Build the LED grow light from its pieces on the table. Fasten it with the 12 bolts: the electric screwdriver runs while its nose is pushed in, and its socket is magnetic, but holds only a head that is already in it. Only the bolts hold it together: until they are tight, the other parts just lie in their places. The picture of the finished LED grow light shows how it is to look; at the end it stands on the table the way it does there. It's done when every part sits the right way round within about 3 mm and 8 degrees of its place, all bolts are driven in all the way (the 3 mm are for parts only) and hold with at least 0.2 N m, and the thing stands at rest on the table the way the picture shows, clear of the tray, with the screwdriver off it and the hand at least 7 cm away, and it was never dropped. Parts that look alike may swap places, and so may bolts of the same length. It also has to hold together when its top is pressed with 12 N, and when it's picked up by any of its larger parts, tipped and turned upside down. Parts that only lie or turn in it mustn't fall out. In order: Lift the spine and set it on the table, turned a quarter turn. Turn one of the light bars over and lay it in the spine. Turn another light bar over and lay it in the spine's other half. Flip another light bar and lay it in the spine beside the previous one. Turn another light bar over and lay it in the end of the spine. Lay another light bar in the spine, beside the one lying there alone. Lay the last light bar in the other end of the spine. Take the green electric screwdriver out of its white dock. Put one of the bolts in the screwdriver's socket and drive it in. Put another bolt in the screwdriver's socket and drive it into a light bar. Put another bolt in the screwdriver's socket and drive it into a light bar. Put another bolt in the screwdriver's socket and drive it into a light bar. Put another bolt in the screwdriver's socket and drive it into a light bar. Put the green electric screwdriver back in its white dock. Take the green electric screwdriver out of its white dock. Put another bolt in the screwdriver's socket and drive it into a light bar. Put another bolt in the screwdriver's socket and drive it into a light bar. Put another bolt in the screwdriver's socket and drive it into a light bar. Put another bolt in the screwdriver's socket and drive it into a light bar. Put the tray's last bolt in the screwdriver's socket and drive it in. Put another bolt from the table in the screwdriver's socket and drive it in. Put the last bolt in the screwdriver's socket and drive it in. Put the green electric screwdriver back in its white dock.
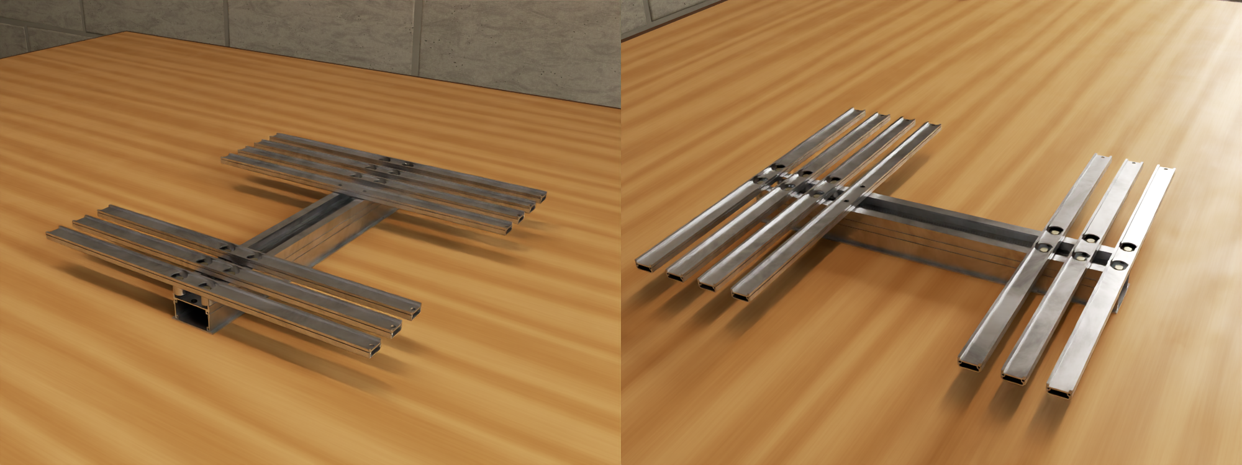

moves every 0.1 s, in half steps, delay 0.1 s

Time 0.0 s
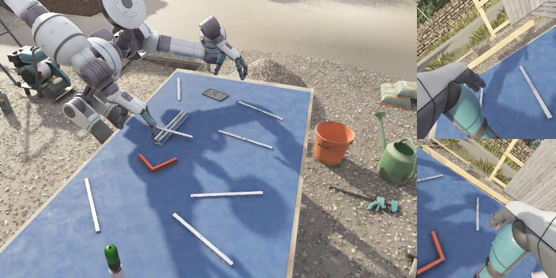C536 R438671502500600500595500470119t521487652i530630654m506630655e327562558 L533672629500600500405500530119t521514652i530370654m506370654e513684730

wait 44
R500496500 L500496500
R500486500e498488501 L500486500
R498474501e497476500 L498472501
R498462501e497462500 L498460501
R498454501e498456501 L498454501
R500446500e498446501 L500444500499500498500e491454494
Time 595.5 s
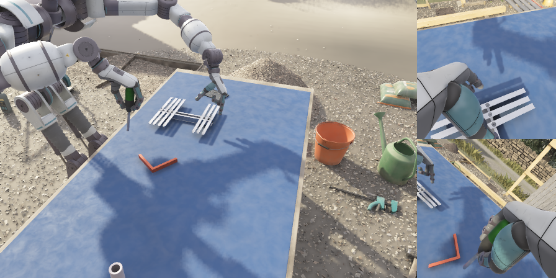C536 R429654518500600500600500495022t522536653i534579654m509579654e303614463 L508710617451583471415462536085t521514652i522370653m508445593e445613726

B500514500
B500520501
B500525501
B500530501
B500534501
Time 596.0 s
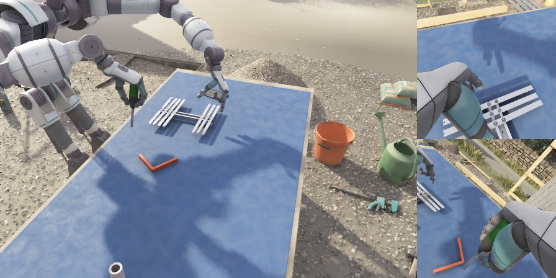C536 R433654530500600500600500495022t522536653i534579654m509579654e306614473 L511710629452583471415462536085t521514652i522370653m508445593e448613736

Ri497486495 B500536501
B501538501
Rt503526491 B501538501
Rt503527491 B500538501
B500537501
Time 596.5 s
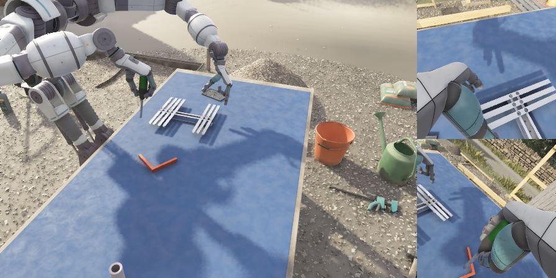C536 R439654547500600500600500496022t522536653i533579654m509579654e313614491 L517711646452583471414462535085t521514652i522370653m508445593e454613755

Ri498485495 B500535501
B500532501
B500528501
B500524501
B500518501
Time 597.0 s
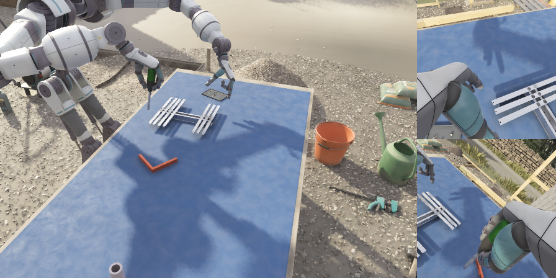C536 R444654563500600500600500496022t522536653i534579654m509579654e318614506 L522711663452582471414462535085t521514652i522370653m508445593e458613770

B500512500
B500506500
hold
hold
hold
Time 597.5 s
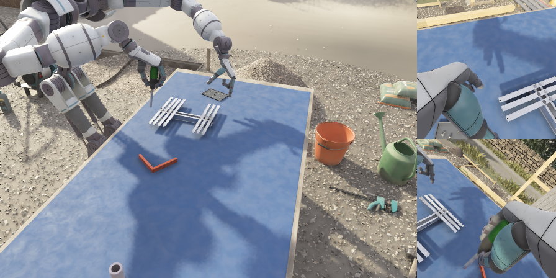C536 R445654565500600500600500496022t522536653i534579654m509579654e319614509 L522710665452583471414462535085t521514652i522370653m508445593e459613773

hold
hold
hold
hold
hold
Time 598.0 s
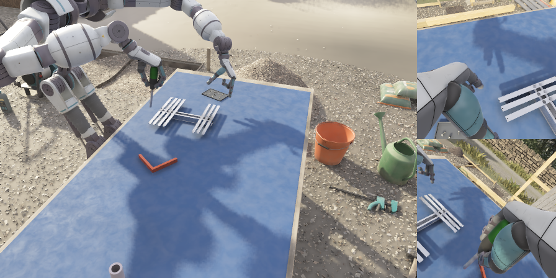C536 R445654565500600500600500496022t522536653i534579654m509579654e319614509 L523710665452583471414462535085t521514652i522370653m508445593e459613773

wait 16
Rm500489496
hold
hold
Lt500493502i499508502
R504498507500498500500 L499500504t500490502i499512502
R512498514501494499500 L499500510500502497500t500488501i500513501
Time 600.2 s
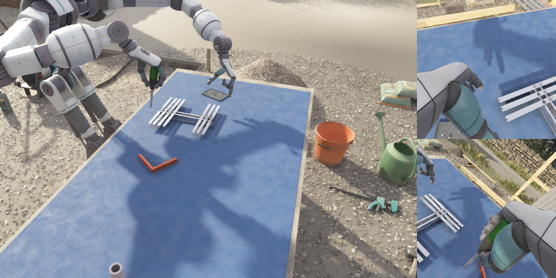C536 R445654565500600500600500496022t522536653i534579654m509579654e320614509 L523710665452583471414462535079t521510653i521375654m508445593e459613774

R523500528500486497500t503526491 L498502520503502494500t500488500i500511500
R535500539501480496500 L498504528505502491500t500490500i500510500
R548502554501474496500 L497506538505504489500t500491500i500510500
R558502564503470494500 L497508547505506486500t500491499i500510493
R564504575503466494500 L497506552507506484500t500491495i501510488e485482536
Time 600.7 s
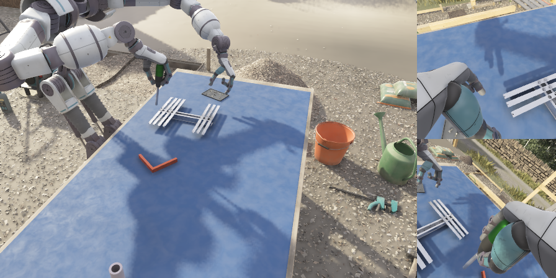C536 R455655576503600501599497515022t522536653i534579654m509579654e332618510 L522712673458587475412468536049t521491653i521397653m508445593e456611780

R567502578503464494500 L495504551508506486500t502490488i503509484
R565502576503464494500e585518521 L494504552508506486500t503490483i503509487
R564502575504464493500 L494508552507506484500t502493485i502509493
R564502575504464493500 L495506554507506484500t500493492i501509498
R565502574504464493500 L494508552508506486500t500492497i501510500
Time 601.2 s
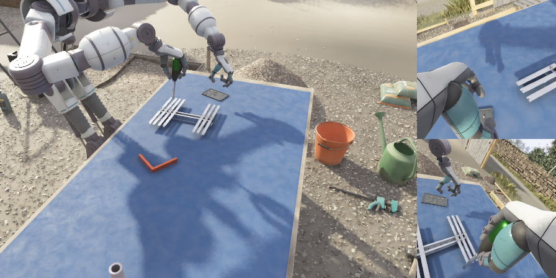C536 R472656596506600506589492545022t522536653i534579654m509579654e353624516 L521714686470594483411478539026t524476634i525413635m508445593e451608789

R568502574504464493500 L494508552510506484500t500490499i501510500e481488534
R568502574504464493500e586516541 L494508552508506483500i501511500
R567502572504464493500 L494508552507506484500t500494500i501505500
R562498568503466491500 L495504554507506484500t500493500i500504500
R551504563503470494500 L491510553508506486500t500492500i500502500
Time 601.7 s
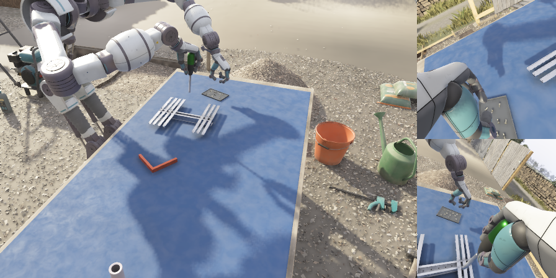C536 R487656613509599510572486568022t522536653i534579654m509579654e375629527 L521715699481598490410487542009t524465633i527425635m508445593e446606798

R543504550501476496500 L494510552508506486500t500500499i500501500
R530498532501484496500 L494508550507506484500t500498498i501507497m500500498
R517500519501492499500 L493508551507506484500t501492495i502512494m500501496
R506498508501496499500i497485495 L492506545508506486500t502485493i503516491
L495502540507504487500t502488495i502509495m500500496e479500524
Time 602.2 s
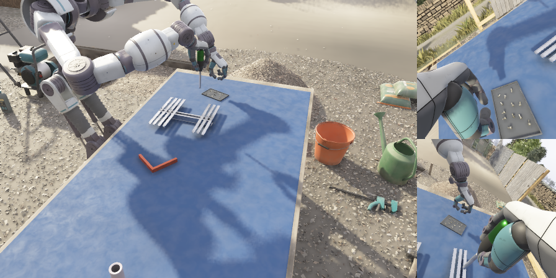C536 R496657623510599513560484579022t522536653i534579654m509579654e385632534 L520718713495600498412497547000t525453629i529437630m508446589e438608808

L495504528504504493500t499502503i498490505m500500503
L498504520503502494500t499503504m500500503
Rt503527491 L499502510
Lm500499502
hold
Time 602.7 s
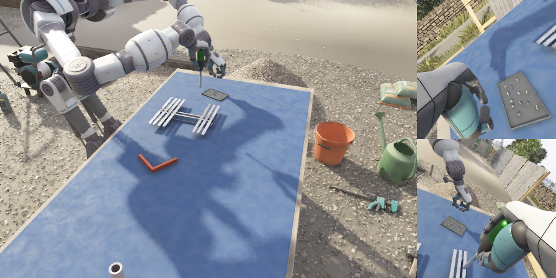C536 R496657623510599513559483579022t522536653i533579654m509579654e384632534 L519719718500600500412500548000t524456633i527428635m508446592e436608811

hold
hold
R500498500
Rt503526491
hold
hold
hold
hold
hold
hold
hold
hold
hold
hold
hold
hold
hold
hold
hold
hold
hold
hold
hold
hold
hold
hold
hold
hold
hold
hold
hold
hold
hold
hold
hold
hold
hold
hold
hold
Rt502526491
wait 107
Rt503526492
hold
hold
hold
hold
Rt503525492
hold
Rm500490496
Rt502525492
hold
L501500496501500501500
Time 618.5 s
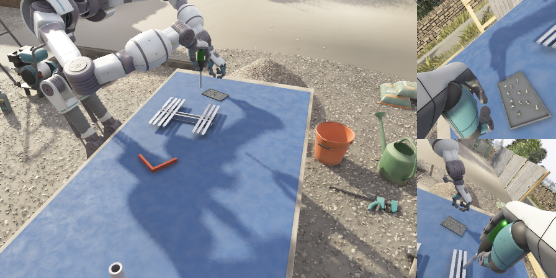C536 R496657623510599513559483579022t522536653i533579654m509579654e385632534 L519719718500600500412500548000t524456633i527427635m508445593e436608811

L504504490503500506500
L507510476506500511500
L515518459510498521500
L517522442516500529500e566500411
Ri498486495 L521526429519508532500
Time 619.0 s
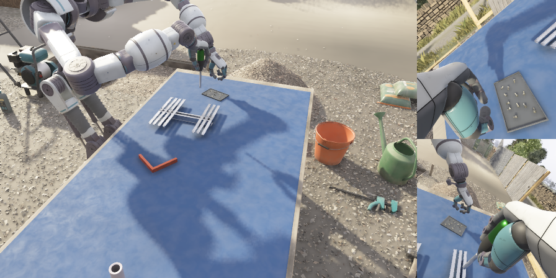C536 R495657623510599513559483579022t522536653i533579654m509579654e384632534 L521721712489599505413488547000t524456633i527427635m508445593e445606799

L518528429516518532500
L514524439509528525500
L508516455502538516500
L504508470494550506500
Ri497485495 L501508479487558502500
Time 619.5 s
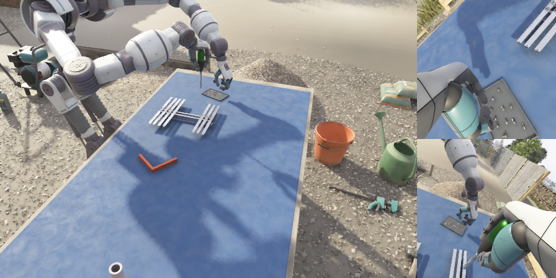C536 R496657622510599513559483579022t522536653i534579654m509579654e384632534 L524727698472594519431466564000t524456633i527427635m508445593e456613780

L502506483484560499500
L502508483484560499500
L502506483484562499500
L502508483484562502500e505542477
Re501494499 L501506484486562500500
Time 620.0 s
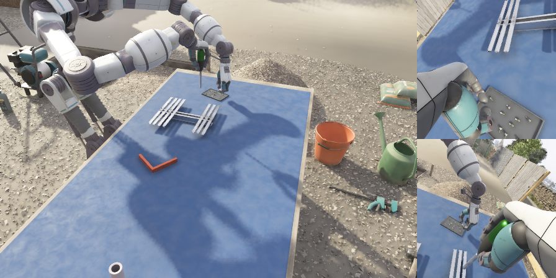C536 R496657623510599513559483579022t522536653i533579654m509579654e384632534 L524728693482597519474476594000t524456633i527427635m508445593e456625777

L501506484486560500500
L504502482484560499500
L500512486486560500500
L501512484486562500500
L504506484486562500500
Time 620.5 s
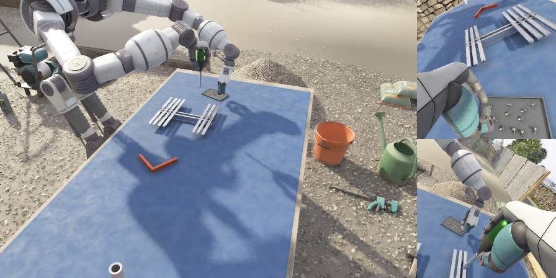C536 R496658623510599513559483579022t522536653i533579654m509579654e384631534 L525730689492599513526489596000t524456633i527427635m508445593e458634766

Ri498486495 L502506483486562500500e517520425
L501508484489560500500
L502506483489560500500
L501506484489556500500
Rt503526492 L504506487490548499500
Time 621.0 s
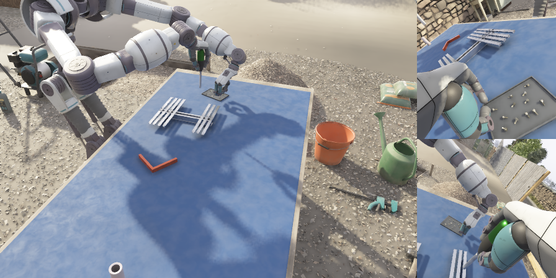C536 R496657623510599513559483579022t522536653i534579654m509579654e384631534 L526732684496600502571501570000t524456633i527427635m508445593e461640747

Ri497485495 L504504493496536499500
L503502494499524499500
L500500497500514500500
L501500499
hold
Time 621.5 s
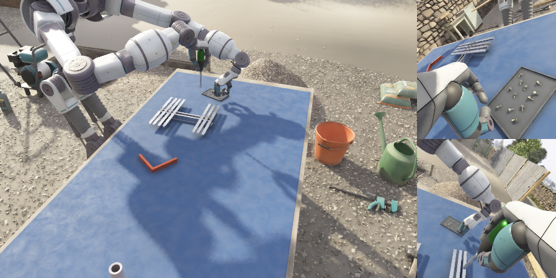C536 R496657623510599513559483579022t522536653i533579654m509579654e384631534 L526733682496600498586504551000t524456633i527427635m508445593e461641737

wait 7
Ri498486496
hold
Rt503525492
hold
Ri498486495
Rt502524492
hold
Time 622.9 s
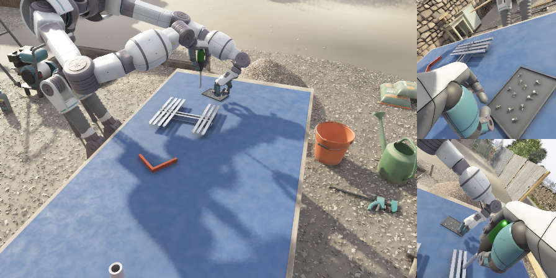C536 R496657623510599513559483579022t522536653i533579654m509579654e384631534 L527733682496600498586504551000t524456633i527427635m508445593e461641737

hold
Rt502525492
hold
Ri497486495
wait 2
Rt503526492
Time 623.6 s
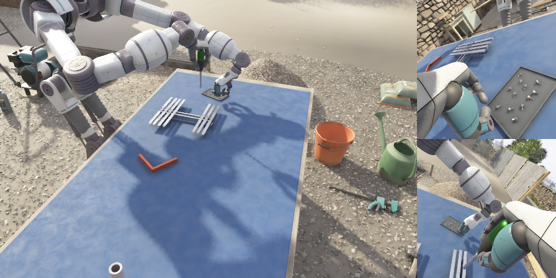C536 R496657623510599513559483579022t522536653i533579654m509579654e384631534 L527733682496600498586504551000t524456633i527427635m508445593e461641737

Ri498485495
hold
hold
hold
hold
hold
hold
Rt502525492
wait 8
Rt502526492
hold
hold
hold
hold
Rt502525492
Ri498486496
hold
hold
hold
hold
Rt502524492
hold
hold
hold
hold
L499500501
L497502503
L496504507
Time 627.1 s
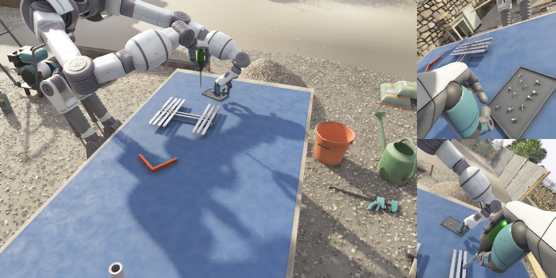C536 R496657623510599513559483579022t522536653i533579654m509579654e384631534 L526733682496600498586504551000t524456633i527427635m508445593e461641737

L495506509500498500500
L495506509500496500500
L495506509499496499500e499496521
L495506509499496499500
L495506509
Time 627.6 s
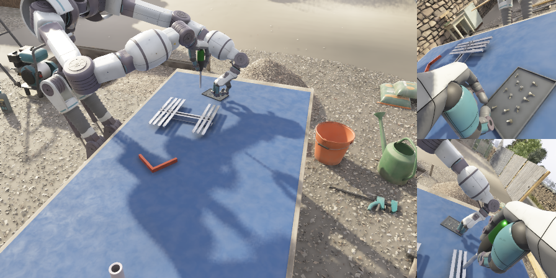C536 R496657623510599514559483579022t522536653i533579654m509579654e384631534 L525734684497600498585503553000t524456633i527427635m508445593e461641742

L493508510500496500500
L495508509
L495506509500496500500
L495508509
L496508507
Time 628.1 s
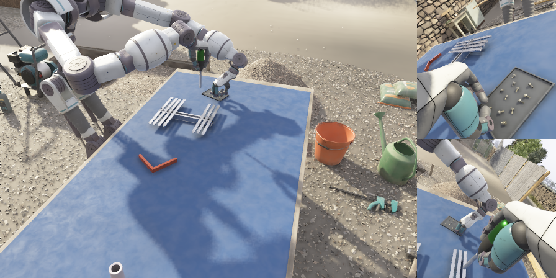C536 R496657623510599514559483579022t522536653i533579654m509579654e384631534 L524736687497600498583503556000t524456633i527427635m508445593e460642746

L497510503
L499508501
Rt503524492 L500506500
L500504500
L500502500
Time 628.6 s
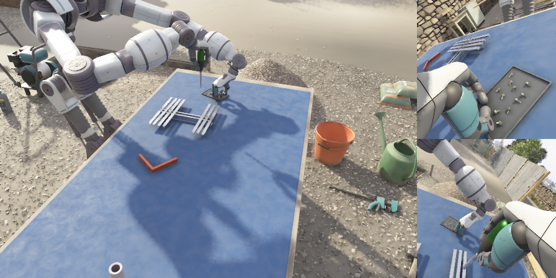C536 R496657623510599513559483579022t522536653i533579654m509579654e384631534 L524738687497600498583503556000t524456633i527427635m508445593e460643745

L501502501
L501502501
L500504500
L499504499
L499504499
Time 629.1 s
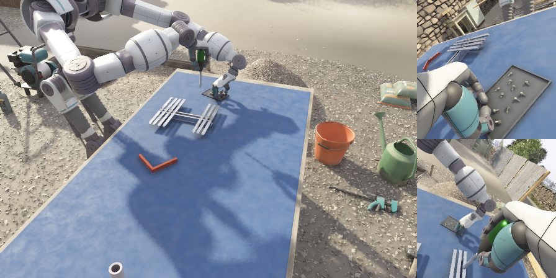C536 R496657623510599513559483579022t522536653i533579654m509579654e384631534 L524739687497600498583503556000t524456633i527428635m508445593e460643745

hold
L500504500
L500500500i500499501
hold
hold
hold
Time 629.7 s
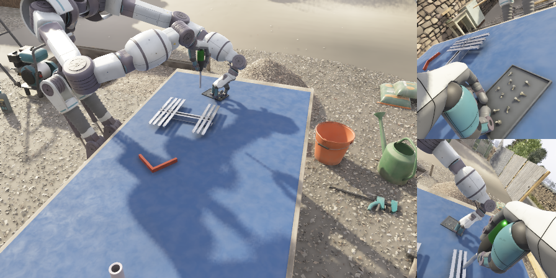C536 R496657623510599513559483579022t522536653i533579654m509579654e384631534 L524739687497600498583503556000t524456633i527427635m508445593e460643745

hold
Li499499501
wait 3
Rt502524492
L500502500
L500504500t500498500i500502500
Lt500495500i500505500
Li501505500
Lt500496500i500504500
Lt500496500i500504500
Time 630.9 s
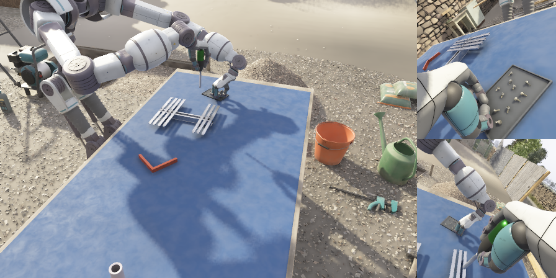C536 R496657623510599513559483579022t522536653i533579654m509579654e384631534 L524739687497600498583503556000t524451633i528432635m508445593e460643744

Lt500500499i500501500
Lt500499499i500502500m500500497
Lm500501496
Lm500500496
Lm500500496
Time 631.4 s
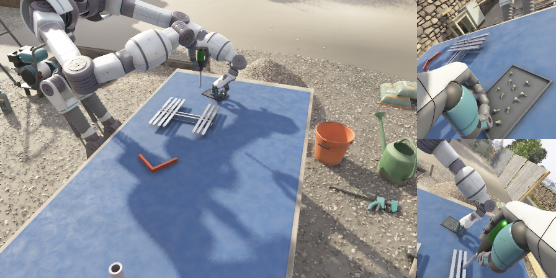C536 R496657623510599513559483579022t522536653i533579654m509579654e384631534 L524739687497600498583503556000t524450633i528434635m508446589e460643744

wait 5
Lm500500499
hold
Lt501497499i501502499
Lm500500499
Li500502499
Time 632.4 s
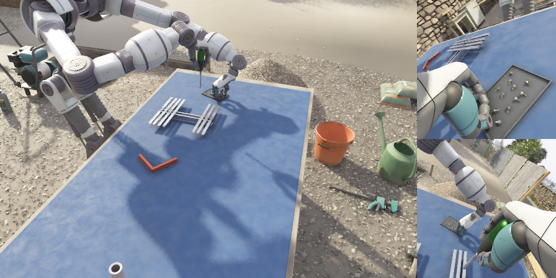C536 R496657623510599513559483579022t522536653i533579654m509579654e384631534 L524739687497600498583503556000t524450633i528434635m508445585e460643744

L499500501m500500499
hold
L500496500
L500494500
L500490500
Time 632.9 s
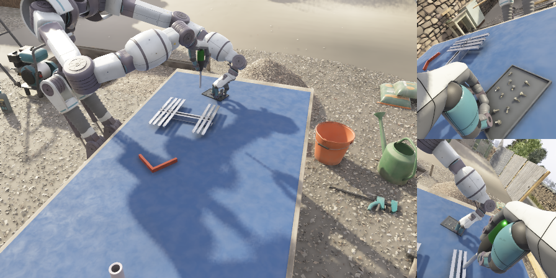C536 R496657623510599513559483579022t522536653i533579654m509579654e384631534 L524739687497600498583503555000t524450633i528434635m509445585e460643745

L500490500
L500488500
L500490500
hold
hold
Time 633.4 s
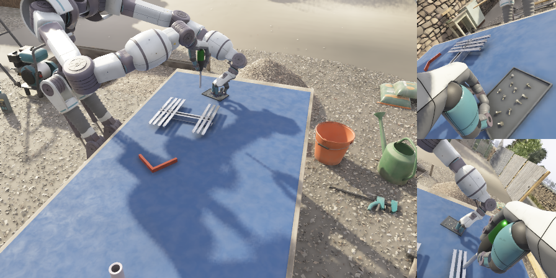C536 R496657623510599513559483579022t522536653i533579654m509579654e384631534 L524736687497600498583503556000t524450633i528434635m509445585e460642747

Lt500498499
hold
hold
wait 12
Ri498486495
hold
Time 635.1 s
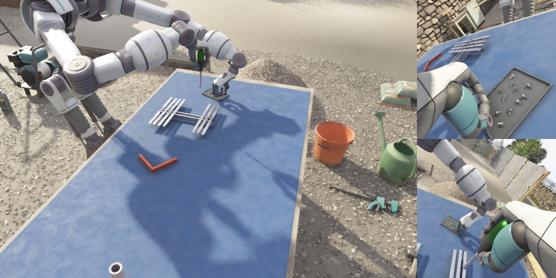C536 R496657623510599513559483579022t522536653i533579654m509579654e384631534 L524736687497600498583503556000t524450633i528434635m509445585e460642746

hold
Rt502525492
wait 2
Rt503525492 L500502500
L500506500
L499512501
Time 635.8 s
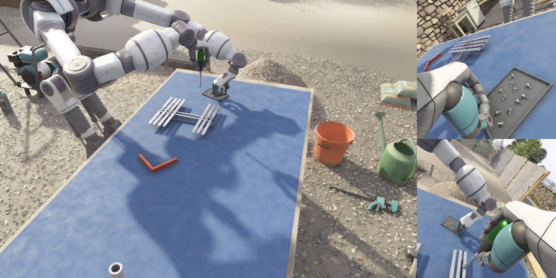C536 R496657623510599513559483579022t522536653i534578654m509579654e384631534 L524737687497600498583503556000t524450633i528434635m509445585e460642746

L499512501
L500510500
L500506500
hold
hold
